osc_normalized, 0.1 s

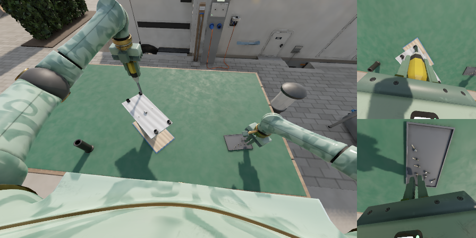R 410 -365 36, 0 0 -100, 88 48 0, 8. L 575 258 330, 1 1 -100, 1 -100 0, 33. Base. Head 5 57. Camera 112 6 677, 55 5 -84, 9 -100 0

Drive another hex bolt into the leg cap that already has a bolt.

[0.005, -0.005, -0.028, 0.000, 0.000, 0.000, 0.84, 0.000, 0.000, 0.000, 0.000, 0.000, 0.000, 1.00, 0.000, 0.000, 0.000, 0.000, 0.000]
